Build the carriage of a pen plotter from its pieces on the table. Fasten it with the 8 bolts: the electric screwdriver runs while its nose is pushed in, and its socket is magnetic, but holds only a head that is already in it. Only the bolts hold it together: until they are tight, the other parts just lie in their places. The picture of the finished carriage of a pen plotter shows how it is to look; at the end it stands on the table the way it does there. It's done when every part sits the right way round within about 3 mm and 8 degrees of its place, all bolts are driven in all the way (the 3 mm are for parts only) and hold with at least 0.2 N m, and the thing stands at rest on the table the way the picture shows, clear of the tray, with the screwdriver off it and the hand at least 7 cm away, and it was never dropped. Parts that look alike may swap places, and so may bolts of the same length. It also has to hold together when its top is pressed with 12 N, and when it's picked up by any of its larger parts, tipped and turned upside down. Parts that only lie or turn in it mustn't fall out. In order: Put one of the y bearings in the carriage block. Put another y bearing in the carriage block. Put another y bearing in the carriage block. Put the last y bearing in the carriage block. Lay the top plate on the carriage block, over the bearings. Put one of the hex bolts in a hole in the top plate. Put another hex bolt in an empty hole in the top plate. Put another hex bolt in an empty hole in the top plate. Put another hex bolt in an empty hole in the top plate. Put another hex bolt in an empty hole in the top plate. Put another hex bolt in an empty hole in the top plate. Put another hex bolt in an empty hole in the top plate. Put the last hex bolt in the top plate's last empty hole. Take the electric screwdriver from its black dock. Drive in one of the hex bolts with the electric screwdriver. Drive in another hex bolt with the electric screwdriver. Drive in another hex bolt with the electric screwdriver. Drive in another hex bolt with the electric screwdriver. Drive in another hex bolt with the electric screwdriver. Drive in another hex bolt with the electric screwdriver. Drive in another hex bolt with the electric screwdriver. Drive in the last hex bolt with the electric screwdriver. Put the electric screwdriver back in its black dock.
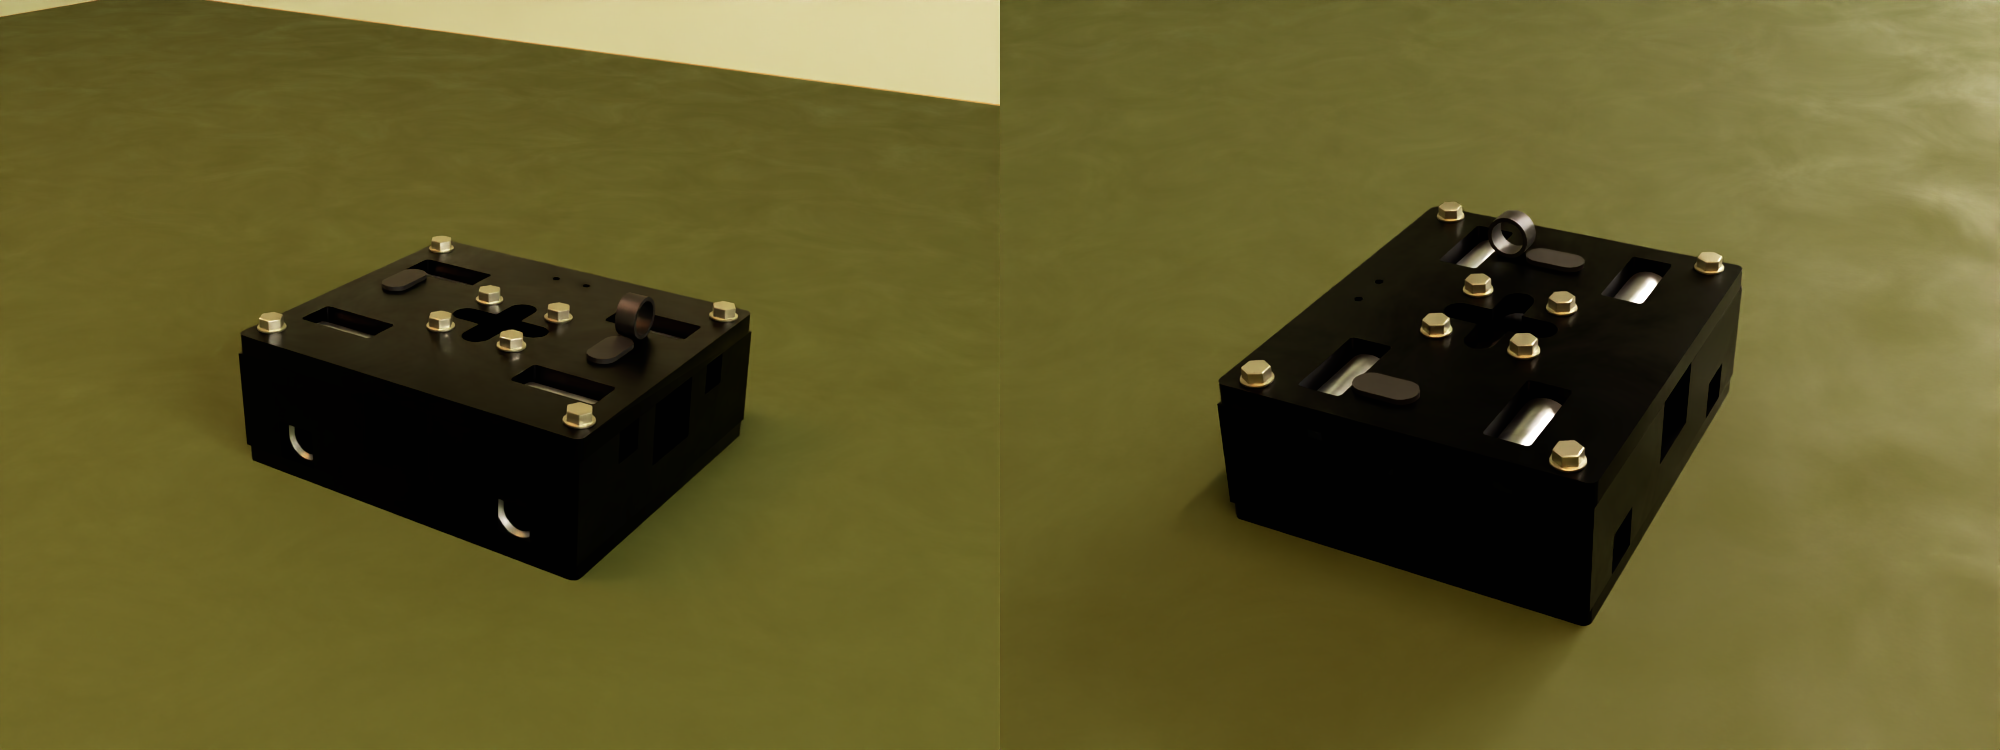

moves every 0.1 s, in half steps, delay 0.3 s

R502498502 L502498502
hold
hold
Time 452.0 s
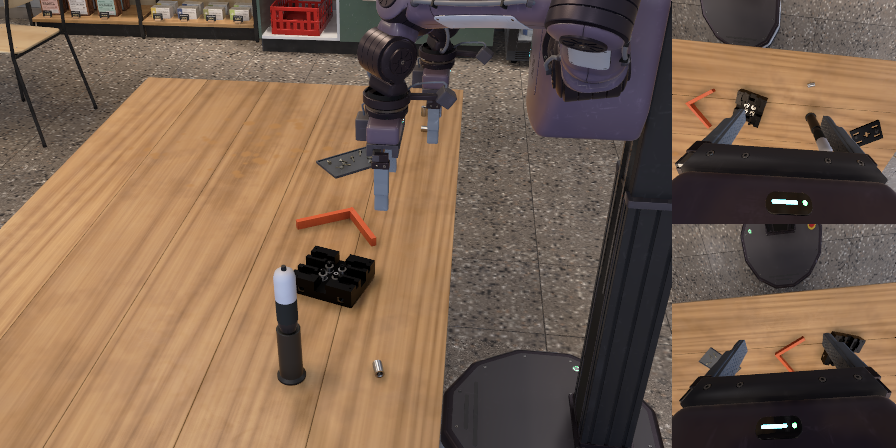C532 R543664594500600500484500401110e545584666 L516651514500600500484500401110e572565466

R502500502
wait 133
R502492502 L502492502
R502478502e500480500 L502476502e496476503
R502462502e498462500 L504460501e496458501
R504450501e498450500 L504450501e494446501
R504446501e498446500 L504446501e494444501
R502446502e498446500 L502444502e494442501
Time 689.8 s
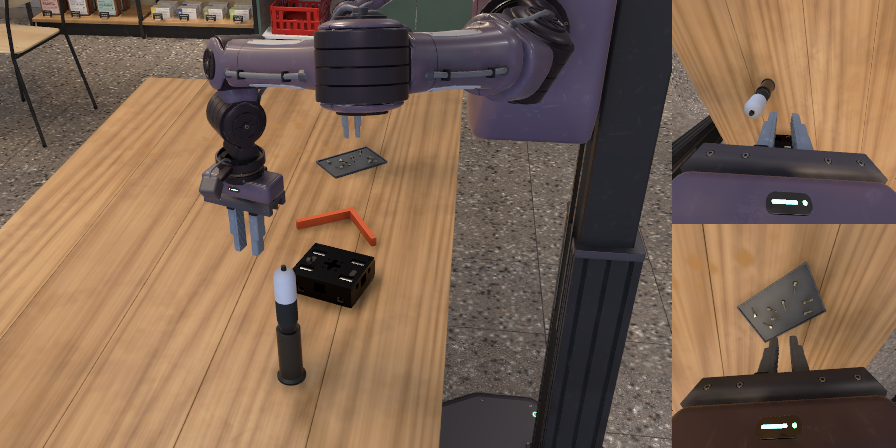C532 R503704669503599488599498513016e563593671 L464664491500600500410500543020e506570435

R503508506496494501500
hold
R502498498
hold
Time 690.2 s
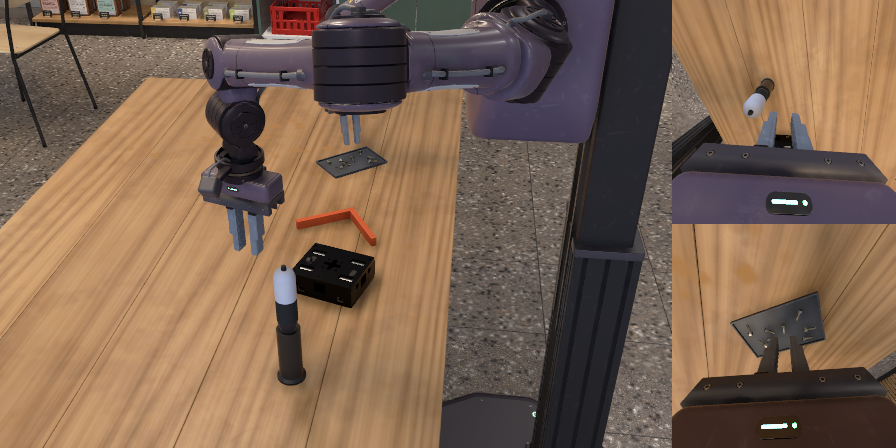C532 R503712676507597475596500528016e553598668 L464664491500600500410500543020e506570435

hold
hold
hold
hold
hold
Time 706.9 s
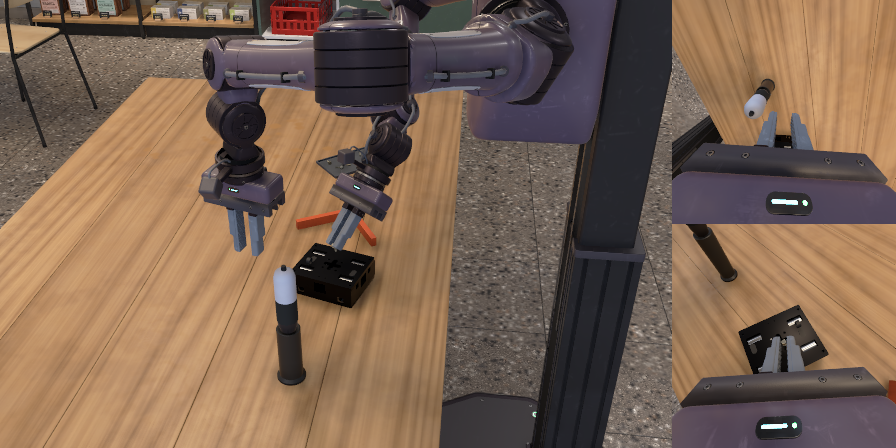C532 R493704552450573453431500573008e534615654 L464664491500600500410500543020e506570435

R488512488
R495508495
R500504500
R502504502
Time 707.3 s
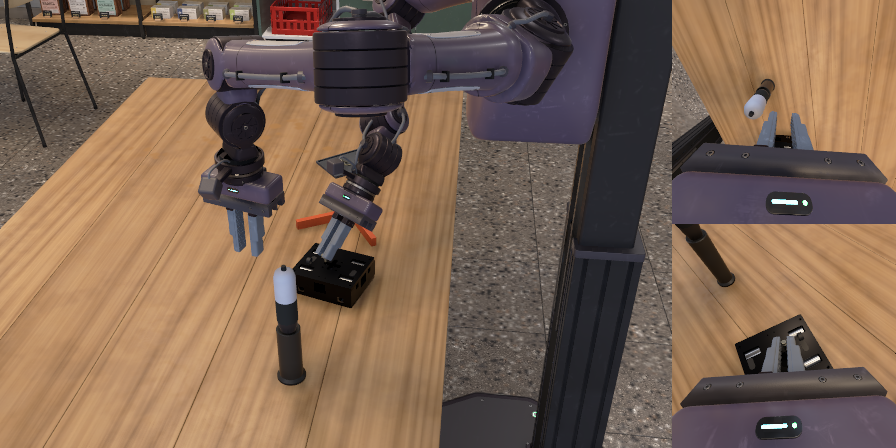C532 R489707547450573453431500573008e530618649 L464664491500600500410500543020e506570435

R502504502
R502502500
R500502500
R498500498
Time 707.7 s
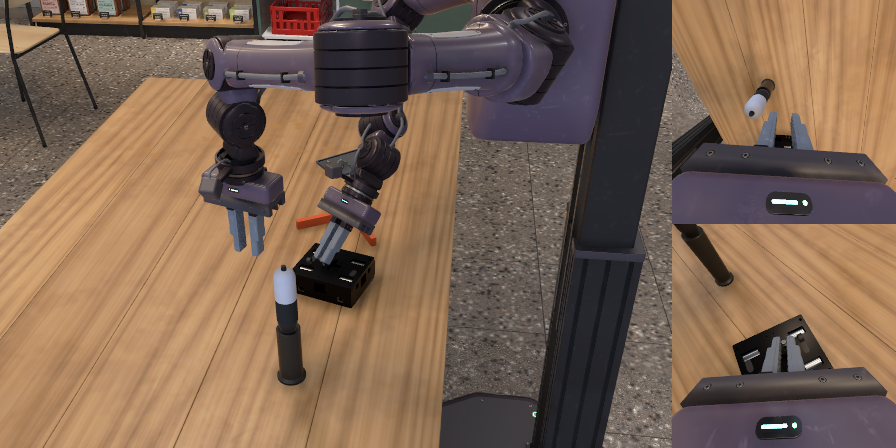C532 R488709547450573453431500573008e530619648 L464664491500600500410500543020e506570435

R498500498
R500500498496500503500
R500498498491500508500
R502500500486500515500
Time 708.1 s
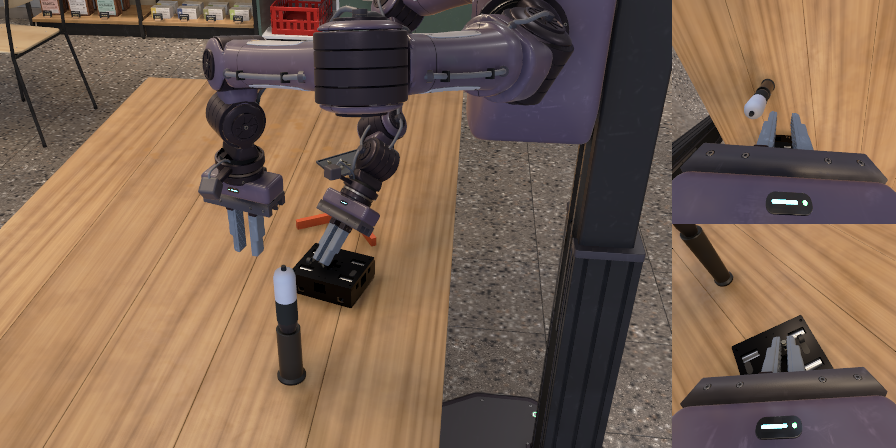C532 R488709547450573453431500573008e530619647 L464664491500600500410500543020e506570435

R502500502482500522500
R505500503480500522500
R507500505480500522500e533536502
R507500505482500522500
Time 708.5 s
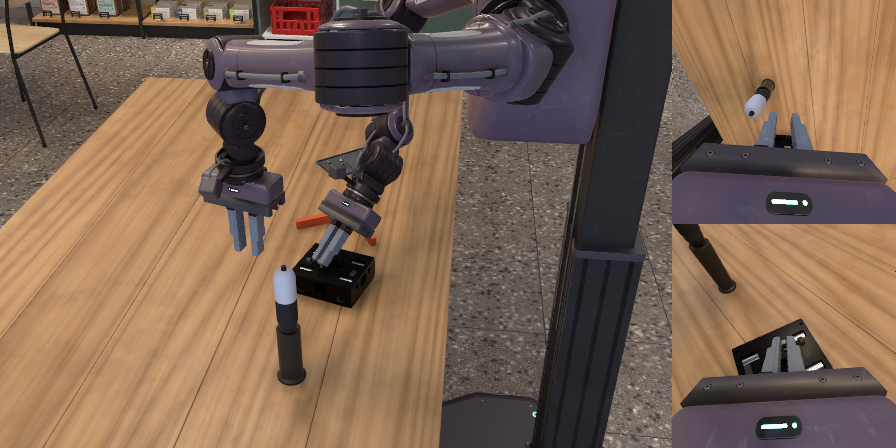C532 R487709546445565447431500573008e531621648 L464664491500600500410500543020e506570435

R507500505485500517500
R507502505490500510500
R505504503
R503504504
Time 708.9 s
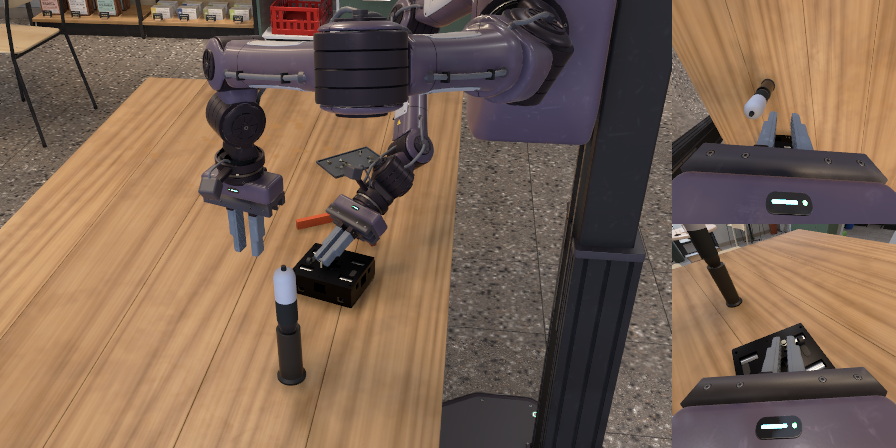C532 R488709547435546439431500573008e538628648 L464664491500600500410500543020e506570435

hold
hold
R503504504502500500500
hold
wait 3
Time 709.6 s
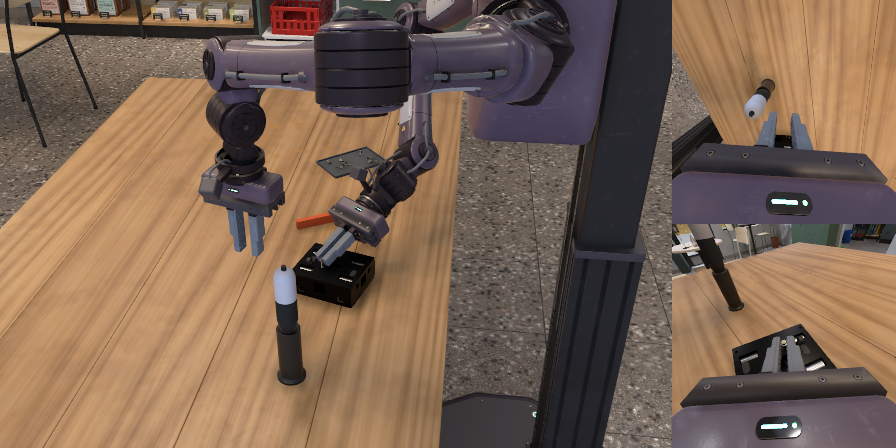C532 R488709547434541437431500572008e539630647 L464664491500600500410500543020e506570436

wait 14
R502504502
hold
hold
hold
hold
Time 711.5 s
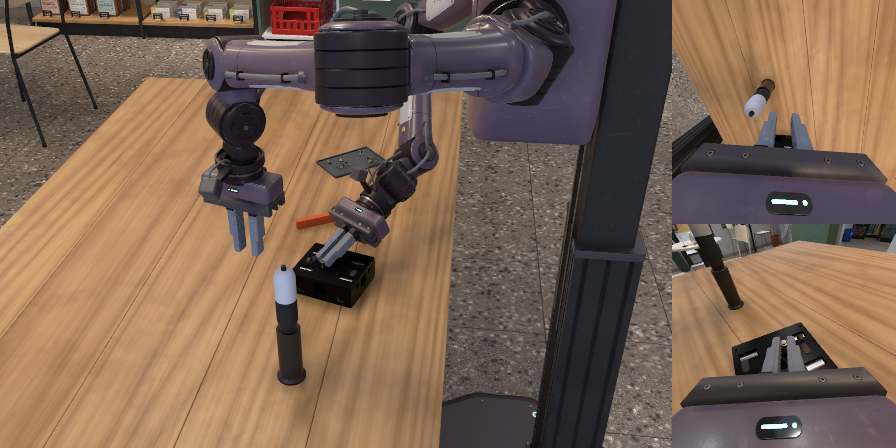C532 R488709547434542438431500572008e539630647 L464664491500600500410500543020e506570436

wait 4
R500496502505500495500
R500490502514500485500
R500488502520500478500
R502494502524500475500
R502500500524500475500
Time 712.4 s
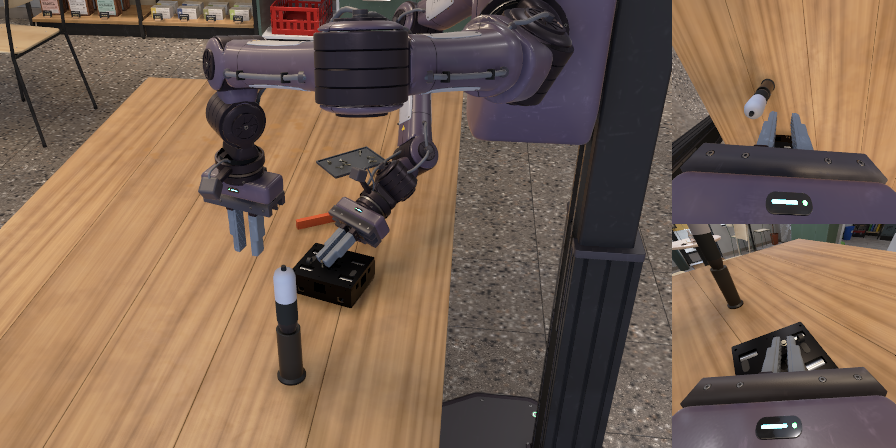C532 R488709547435544438431500573008e539630648 L464664491500600500410500543020e506570435

R500502498522500476500
R500502500517500481500
R502502500
R502502500
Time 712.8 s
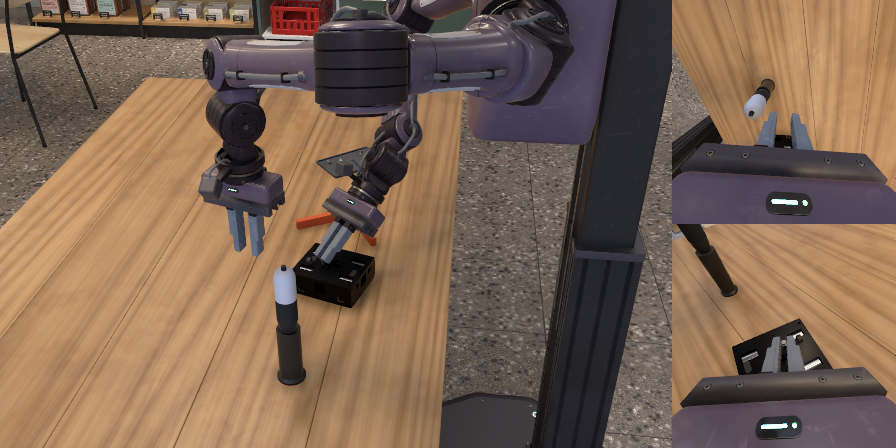C532 R488708547444564448431500573008e534622650 L464664491500600500410500543020e506570435

R500500500500500500500
R498500498
hold
R500500498498500502500
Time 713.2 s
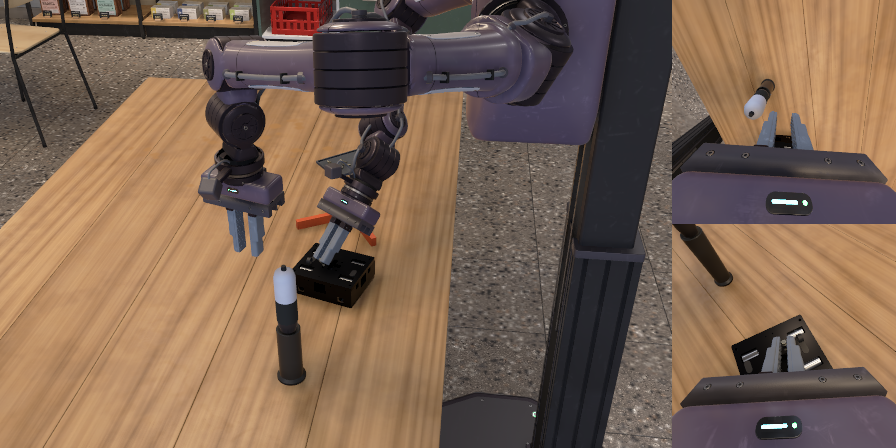C532 R488709547450573453432500573008e531620648 L464664491500600500410500543020e507570435

R502500498494500509500
R504500499486500515500
R505500503481500520500
R505498505478500522500
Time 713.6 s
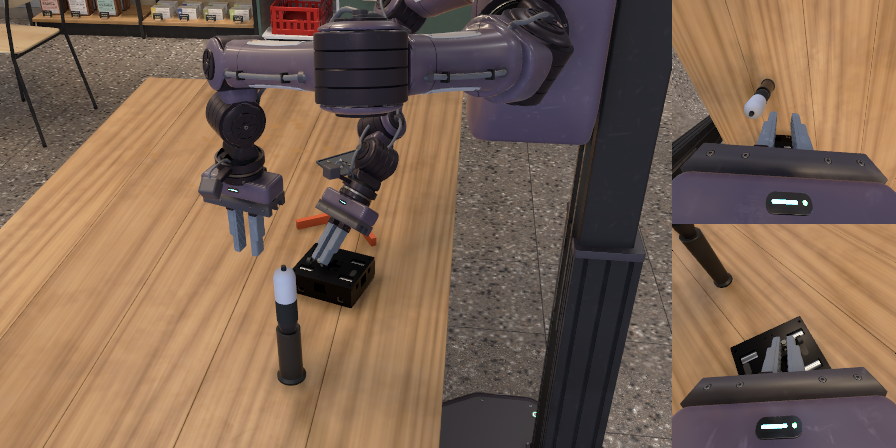C532 R487709547450573453432500573008e531621648 L464664491500600500410500543020e507570435

R505498505478500522500
R505500503482500522500
R505500503485500519500
R505502503490500512500
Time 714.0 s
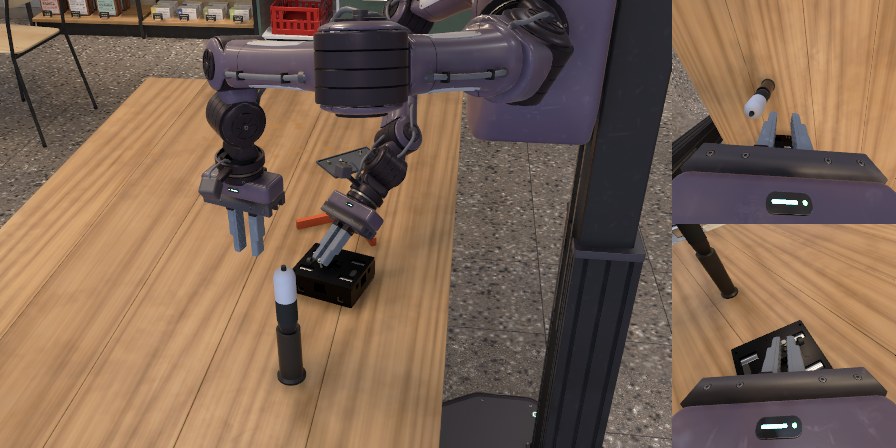C532 R487709547441558444431500573008e535625649 L464664491500600500410500543020e507570435

R505502503
R505504503
hold
hold
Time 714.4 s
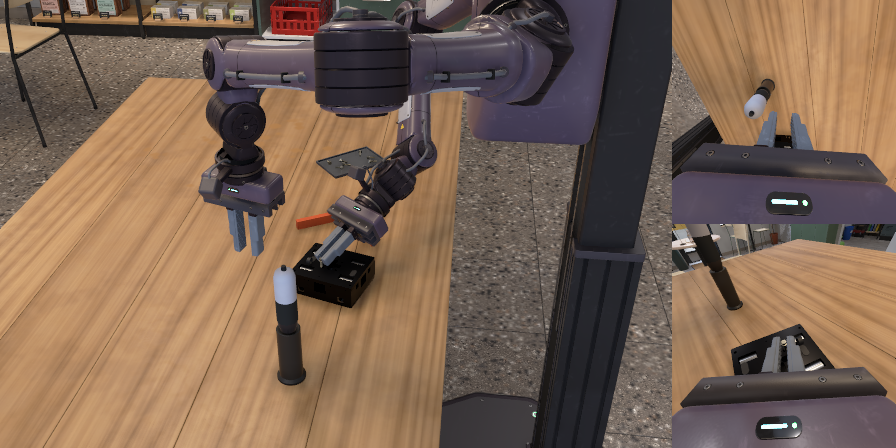C532 R488709547434542438431500573008e539630648 L464664491500600500410500543020e506570435

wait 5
R504502501503500495500
R504496499510500488500
R506492497518500478500
R504490497522500476500
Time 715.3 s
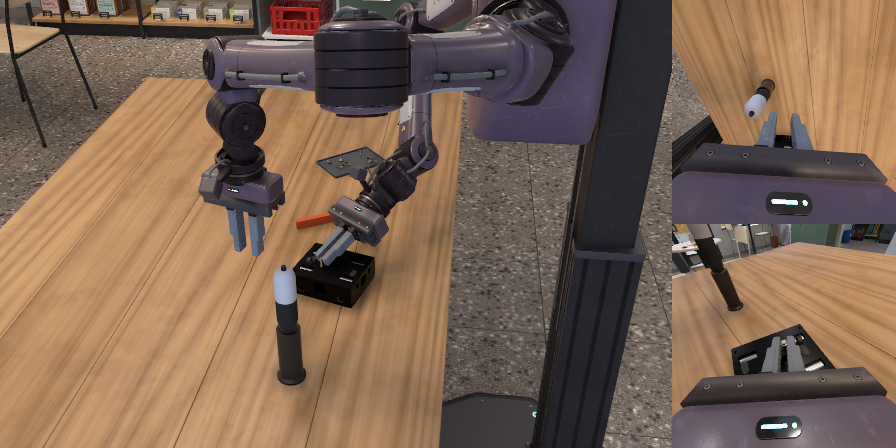C532 R488708547434542438431500573008e539630648 L464664491500600500410500543020e506570435

R504494499524500475500
R502500500524498475500
R500504500522498478500
R500504500514500487500
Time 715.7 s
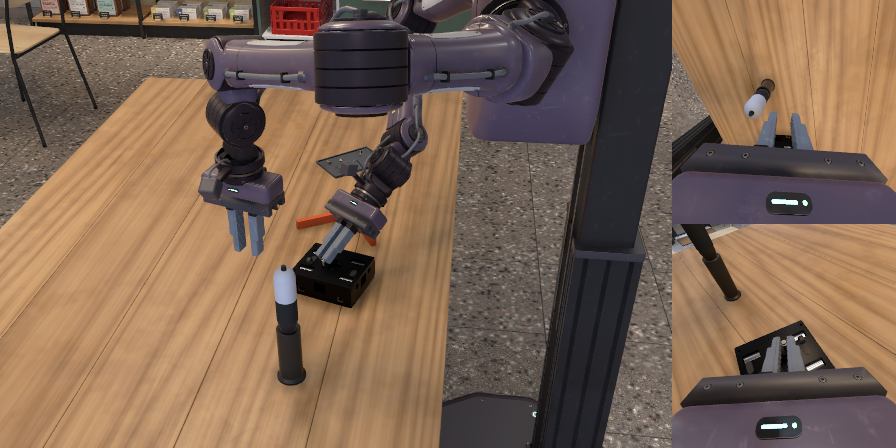C532 R489707547442560445432500573008e536625650 L464664491500600500410500543020e506570436

R502504500
R502502500
R500500498
R497500496
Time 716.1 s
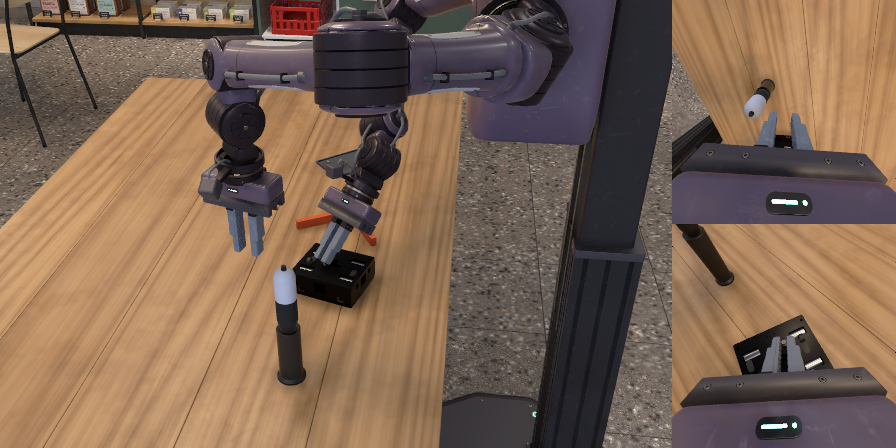C532 R488708547450573453431500573008e531621648 L464664491500600500410500543020e506570435

R497500496498500500500
R500500498493500505500
R502500500488500512500
R505500503483500519500
